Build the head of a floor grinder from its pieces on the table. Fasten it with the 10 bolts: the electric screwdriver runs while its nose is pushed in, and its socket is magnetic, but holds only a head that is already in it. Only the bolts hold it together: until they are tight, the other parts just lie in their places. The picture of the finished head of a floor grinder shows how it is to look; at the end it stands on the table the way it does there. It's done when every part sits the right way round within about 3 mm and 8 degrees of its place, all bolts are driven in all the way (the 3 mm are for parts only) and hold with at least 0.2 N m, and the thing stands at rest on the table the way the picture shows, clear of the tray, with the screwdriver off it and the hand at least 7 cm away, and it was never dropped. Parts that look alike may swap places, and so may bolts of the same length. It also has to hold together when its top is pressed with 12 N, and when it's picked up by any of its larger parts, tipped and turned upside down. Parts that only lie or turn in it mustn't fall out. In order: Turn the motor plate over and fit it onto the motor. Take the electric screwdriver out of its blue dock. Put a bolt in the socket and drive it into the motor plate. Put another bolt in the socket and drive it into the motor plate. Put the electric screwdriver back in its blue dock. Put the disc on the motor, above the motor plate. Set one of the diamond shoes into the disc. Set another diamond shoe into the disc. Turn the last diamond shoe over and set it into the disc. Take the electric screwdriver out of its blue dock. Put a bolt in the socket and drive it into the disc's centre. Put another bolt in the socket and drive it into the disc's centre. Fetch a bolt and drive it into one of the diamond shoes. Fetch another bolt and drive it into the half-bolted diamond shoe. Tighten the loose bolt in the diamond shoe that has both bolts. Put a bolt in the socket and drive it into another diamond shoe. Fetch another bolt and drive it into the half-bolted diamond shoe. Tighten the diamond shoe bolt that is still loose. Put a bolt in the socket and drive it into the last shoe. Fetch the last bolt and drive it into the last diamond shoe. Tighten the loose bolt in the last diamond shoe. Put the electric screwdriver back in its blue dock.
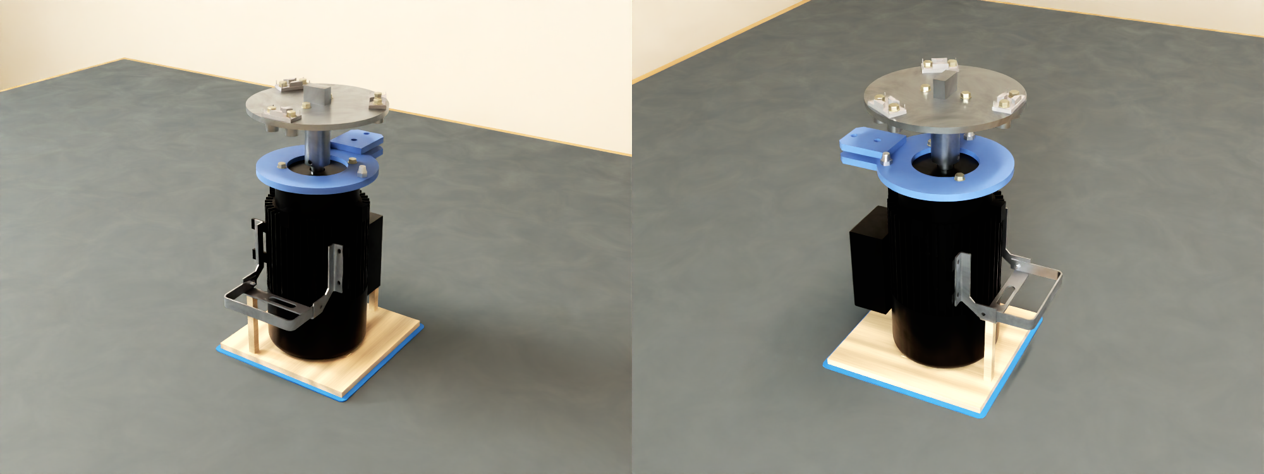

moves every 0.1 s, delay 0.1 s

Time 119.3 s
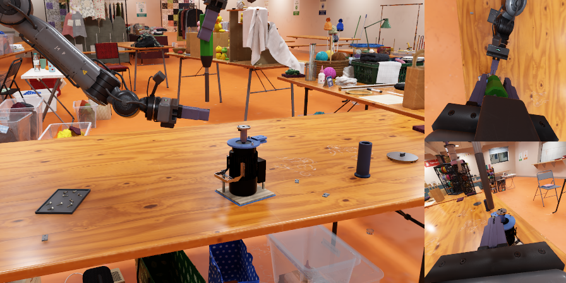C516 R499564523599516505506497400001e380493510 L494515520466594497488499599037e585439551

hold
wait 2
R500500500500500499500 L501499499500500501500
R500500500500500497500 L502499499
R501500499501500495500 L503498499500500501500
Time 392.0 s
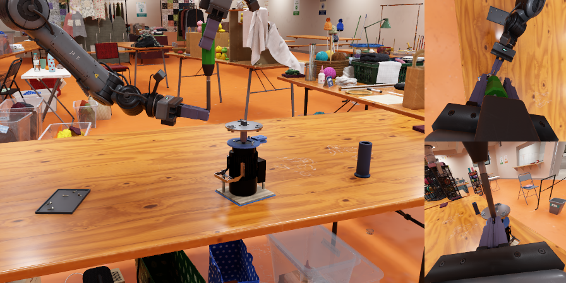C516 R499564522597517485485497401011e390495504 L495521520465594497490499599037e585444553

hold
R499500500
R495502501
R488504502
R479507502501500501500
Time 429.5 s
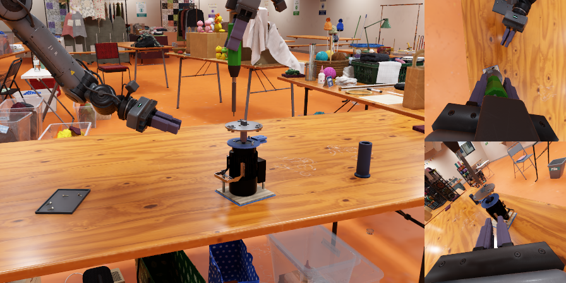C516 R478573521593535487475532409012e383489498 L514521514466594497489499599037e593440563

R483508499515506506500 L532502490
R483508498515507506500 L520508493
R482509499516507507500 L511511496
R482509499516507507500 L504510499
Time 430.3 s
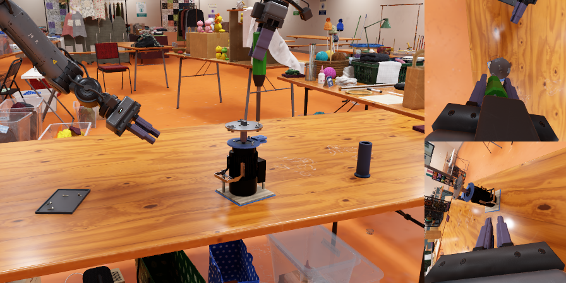C516 R462579520581558490448562441012e373481495 L527526510466594497489499599037e596439569

R482508499514509507500
R482507498513510507500
R482508498513511506500
R482509499513511506504
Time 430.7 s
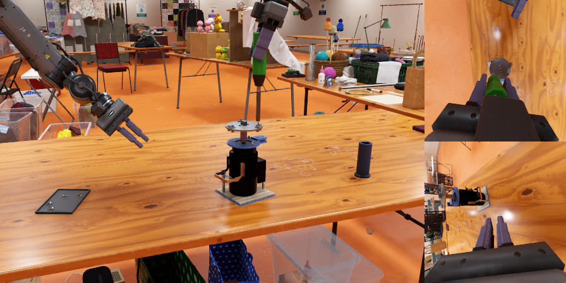C516 R454583519573568491434566464012e369477493 L527526510466594497489499599037e596439569

R482508499512511507500
R482508498512511507500
R482508499512512507500
R482508499511512508500
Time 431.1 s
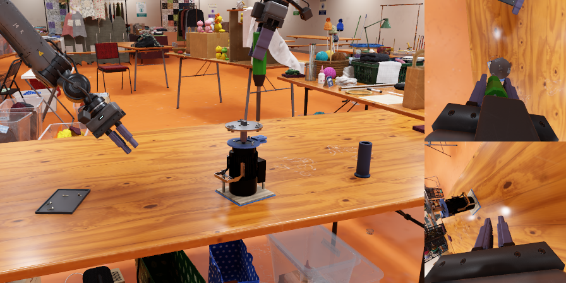C516 R446587519564577493423563489016e366475493 L527526510466594497489499599037e596439569

R483507498510512508497
R483507498510513507500
R482508499510513507500
R482508499510513508500
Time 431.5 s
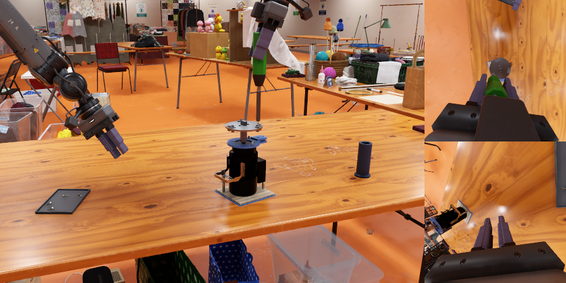C516 R439590518554584495417554515014e364472493 L527526510466594497489499599037e596439569

R482507498509514508500
R482507498509514507500
R481507498508514507500e499496496
R482507497507514508500
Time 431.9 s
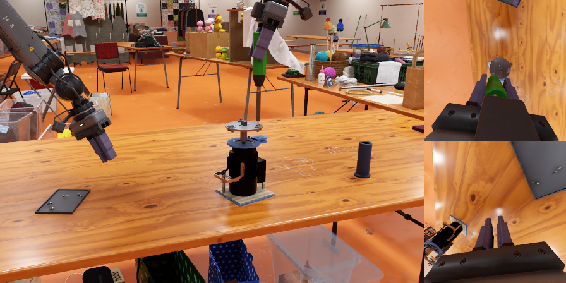C516 R430593517543590497417540540013e363470492 L527526510466594497489499599037e596439569

R483507498507514508500
R481507500507515508500
R481507499507515508500
R482507498506515508504
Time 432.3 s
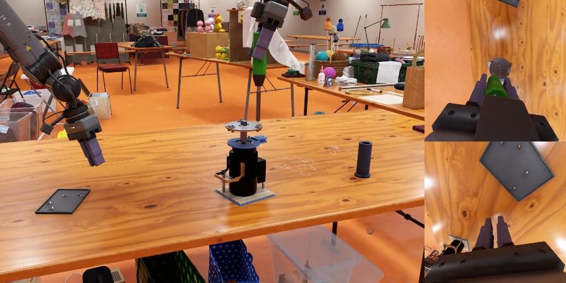C516 R422597516531595499425525561013e362469492 L527526510466594497489499599037e596439569

R483507498505515509500
R482507499505515509500
R482507499504515508497
R481507499504516508500
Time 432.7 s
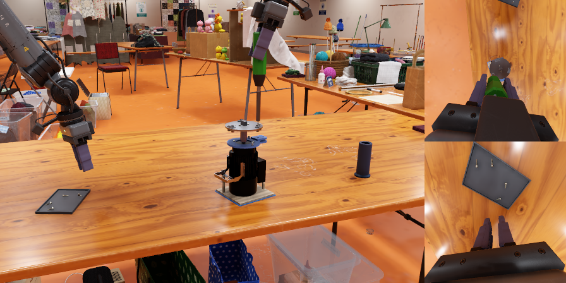C516 R414600515518598501440511579017e362469492 L527526510466594497489499599037e596439569

R481511498503515508500
R479516498502513507493
R481523499502508505500
R485528499501503502500
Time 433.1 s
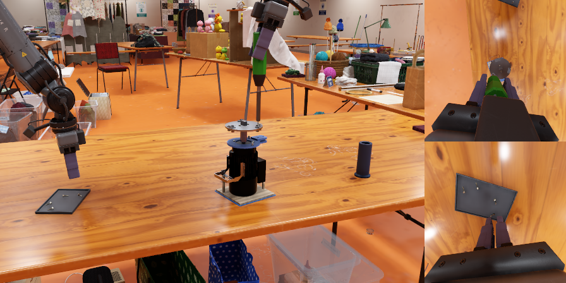C516 R404606514507600502457501590010e362471494 L527526510466594497489499599037e596439569

R493525498
R497517499
R500509499
R501503500500500501503
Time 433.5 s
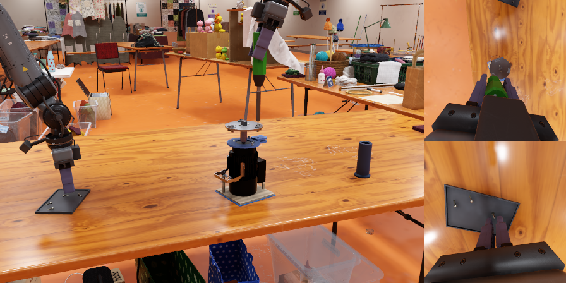C516 R401616514507600503458501591010e366477497 L527526510466594497489499599037e596439569

R501500500
hold
hold
R500500500500500500503
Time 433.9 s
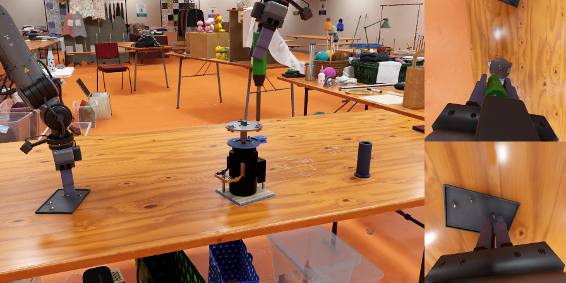C516 R402616514506600503458500591013e366478497 L527526510466594497489499599037e596439569

R500500500500500500496
hold
hold
hold
hold
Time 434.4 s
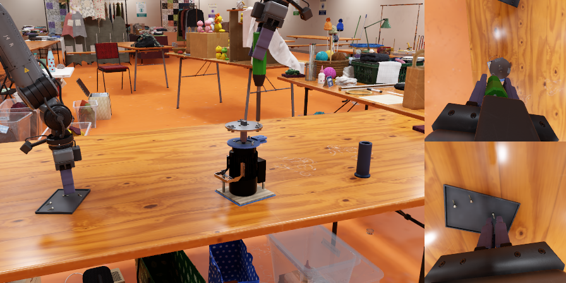C516 R402616514506600503458500591009e366478497 L527526510466594497489499599037e596439569

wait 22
L500500499
hold
L500500500
L500500500
L500501500
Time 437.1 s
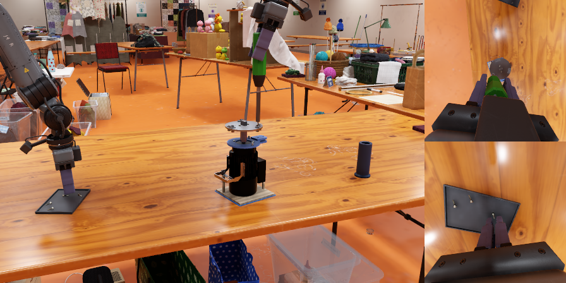C516 R402616514506600503458500591009e366478497 L527527510466594497489499599037e596440569

L500501500
L500501500
L500501500
hold
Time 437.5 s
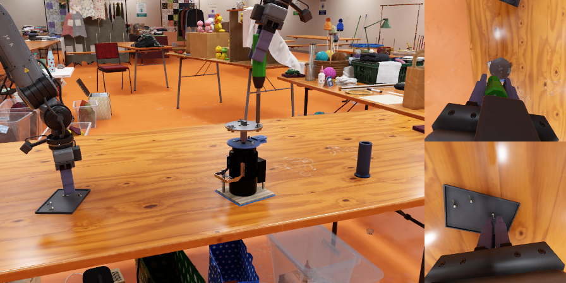C516 R402616514506600503458500591009e366478497 L527527510466594497489499599037e595440569

hold
hold
hold
hold
L501500500
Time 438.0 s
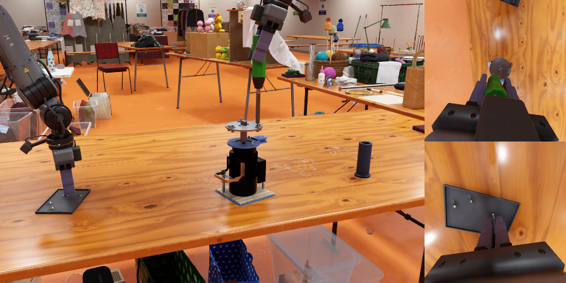C516 R402616514506600503458500591009e366478497 L527528510466594497489499599037e595440569

L501501500
L500501500
L500501500
hold
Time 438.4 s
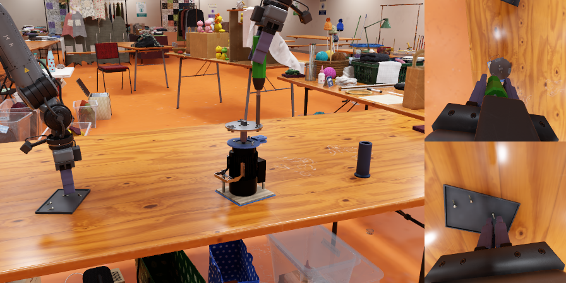C516 R402616514506600503458500591009e366478497 L527528510466594497489499599037e595441569

L500501500
hold
hold
hold
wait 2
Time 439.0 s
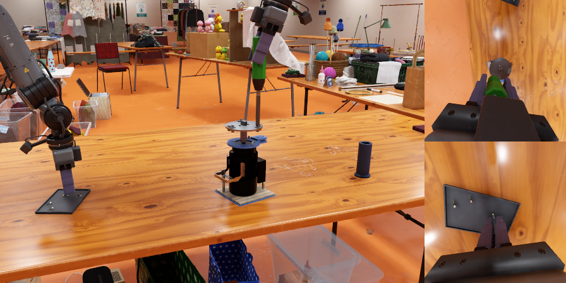C516 R402616514506600503458500591009e366478497 L527529510466594497489499599037e595441569

L500501500
L500502500
L500504500
L500504500
L500504500
hold
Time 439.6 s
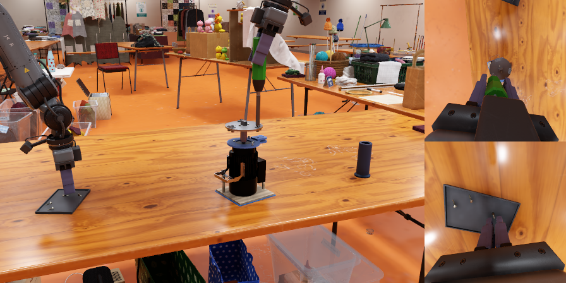C516 R402616514506600503458500591009e366478497 L527529510466594497489499599037e595441569

hold
L500503500
L500504500
hold
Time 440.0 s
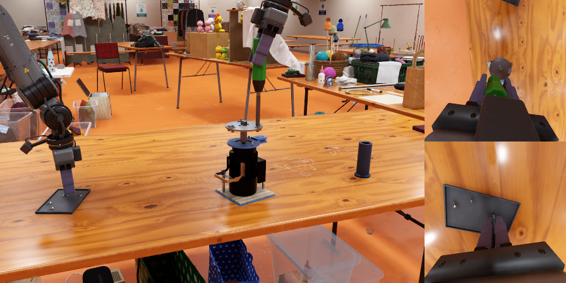C516 R402616514506600503458500591009e367478497 L527530510466594497489499599037e595441569

hold
hold
hold
L500500501
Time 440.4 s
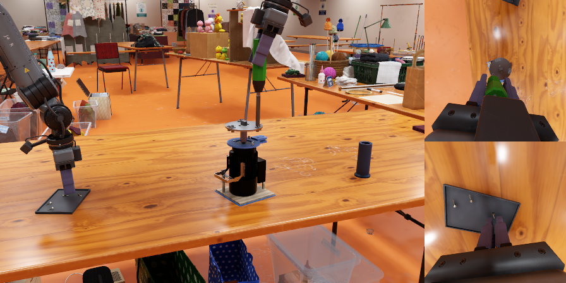C516 R402616514506600503458500591009e367478497 L527530510466594497489499599037e595441568

L500499501
L500500500
hold
L500501500
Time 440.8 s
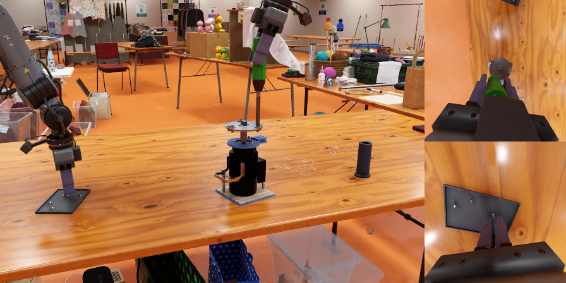C516 R402616514506600503458500591009e366478497 L527529510466594497489499599037e595441569

hold
hold
hold
hold
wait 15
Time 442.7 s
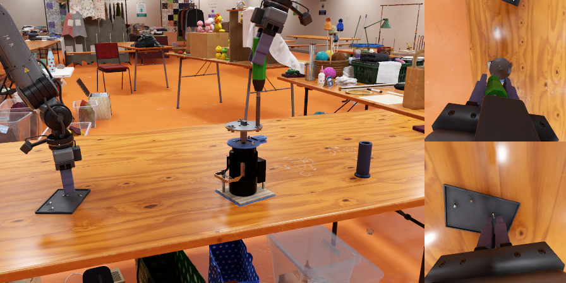C516 R402616514506600503458500591009e366478497 L527529510466594497489499599037e595441569

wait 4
R500501500 L500502500
R500502499 L500503500
R500503499 L500504500
R500503499
R500503500 L500503501
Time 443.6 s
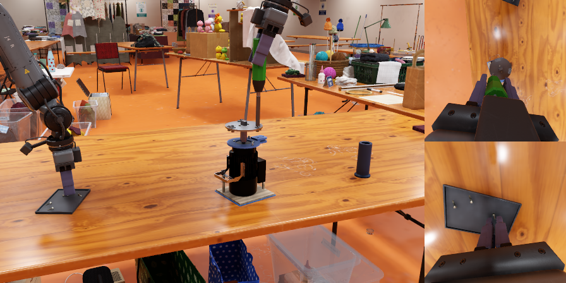C516 R402617514506600503458500591009e367478498 L527530510466594497489499599037e595441569

R500503500
R500502500 L500504500
R500501500
hold
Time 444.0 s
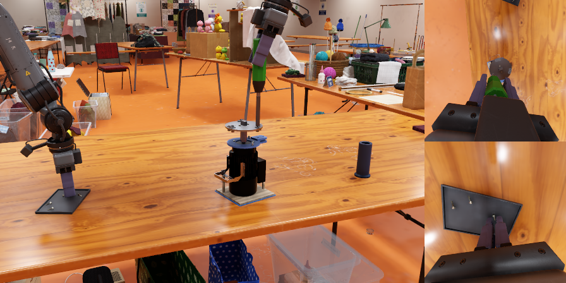C516 R402618514506600503458500591009e368479498 L527530510466594497489499599037e595442569

hold
R500500500500500500503
R500501500500500500503
R500501500500500500503
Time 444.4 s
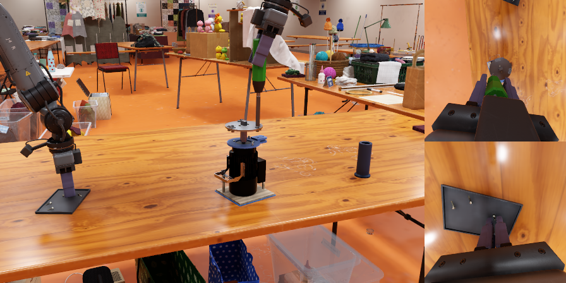C516 R402619514506600503458500591009e368479498 L527530510466594497489499599037e595442569

R500500501500500500495
R500500500
hold
R500500500
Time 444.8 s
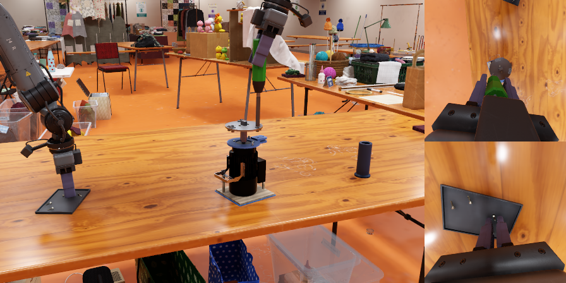C516 R402619514506600503458500591011e368479498 L527530510466594497489499599037e595442569

hold
hold
hold
hold
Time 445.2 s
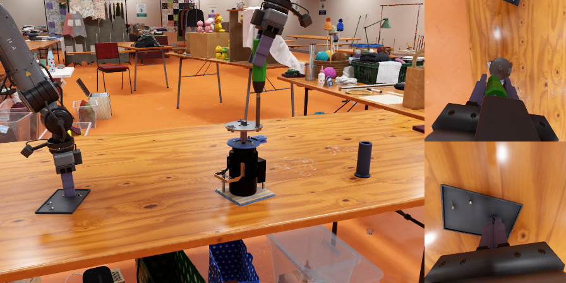C516 R402619514506600503458500591004e368479498 L527530510466594497489499599037e595442569

hold
hold
R499500500 L500503500
hold
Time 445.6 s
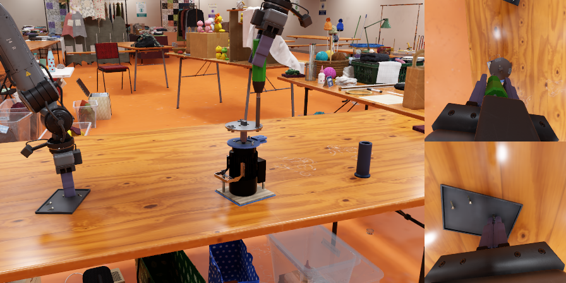C516 R402619514506600503458500591004e368479498 L527530510466594497489499599037e595442569

R498500499
R498500499
R498500499
hold
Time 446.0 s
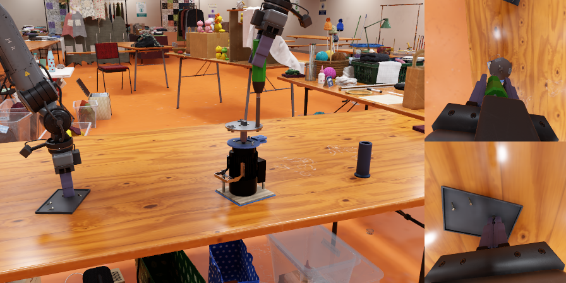C516 R401619513506600503458500591004e368479498 L527530510466594497489499599037e595442569

R499501499499500501500 L500503500
hold
R499501500
R499501500500500501495
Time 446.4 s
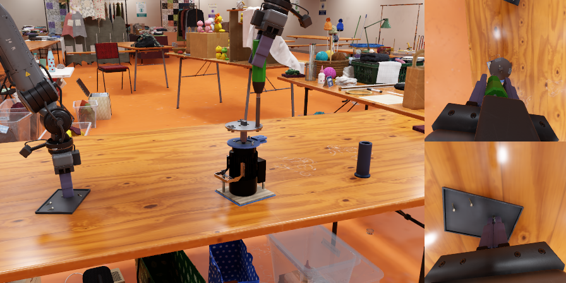C516 R401619513505600502458501591004e368479498 L527531510466594497489499599037e595442569

hold
hold
L500503500
hold
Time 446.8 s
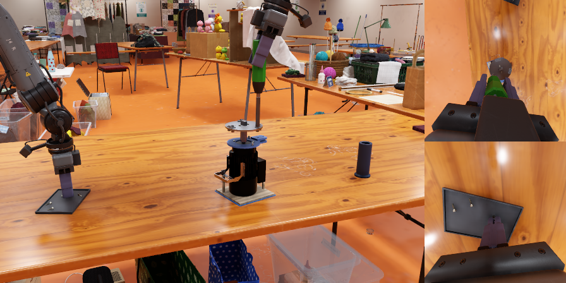C516 R401619513504600502458500591001e368480498 L527531510466594497489499599037e595442569

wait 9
L500501500
L500499500
L500495500
L501492501
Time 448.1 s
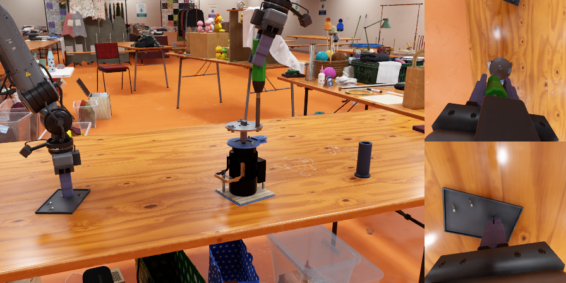C516 R401619513504600502458500591001e368480498 L527530510466594497489499599037e595442569

L502491503
L504493506
L505496508
L504498507
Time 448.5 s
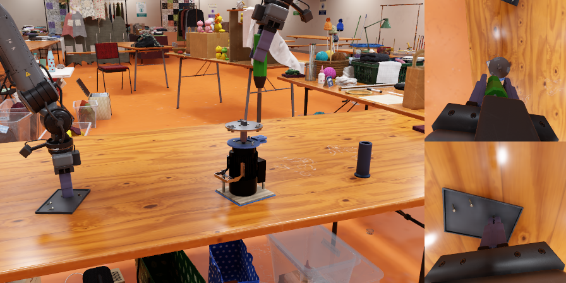C516 R401619513504600502458500591001e368480498 L528527512466594497489500599037e596440570

L502500504
L501502502
L500502501
L501502500
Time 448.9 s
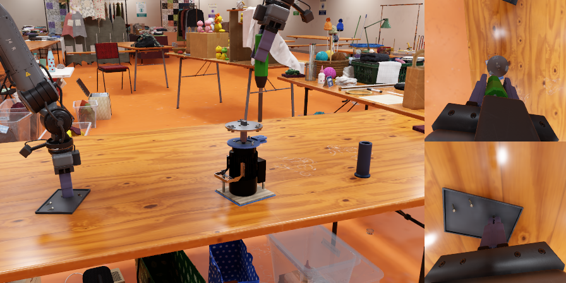C516 R401619513504600502458500591001e368480498 L529528514466594497489499599037e597440573

hold
L500500500
L500500500
L500501500
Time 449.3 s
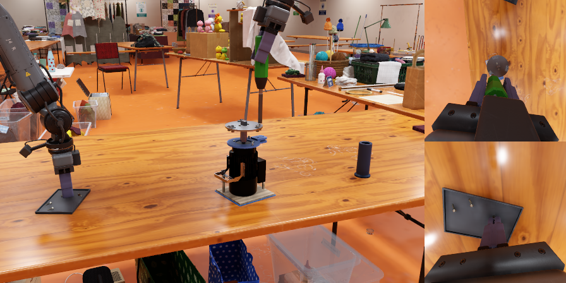C516 R401619513504600502458500591001e368480498 L529528514466594497489499599037e597441573

L500501500
L500501500
hold
hold
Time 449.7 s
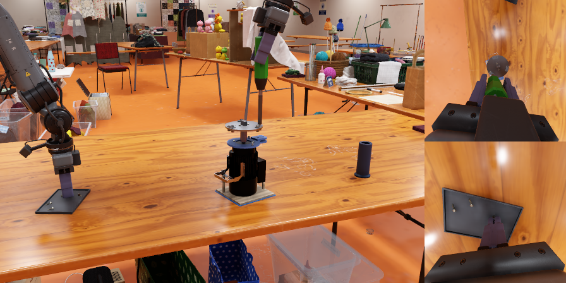C516 R401619513504600502458500591001e368480498 L529529514466594497489499599037e597441573

hold
hold
hold
L500502500
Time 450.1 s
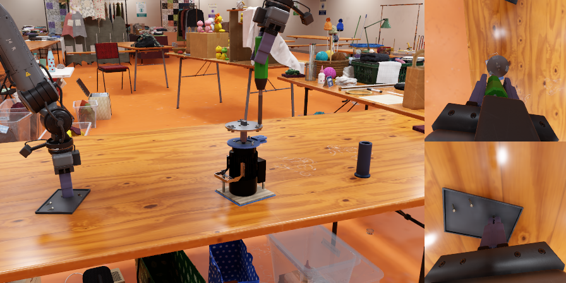C516 R401619513504600502458500591001e368480498 L529529514466594497489499599037e597441573

L500504500
L500505500
L500505501
L500505501
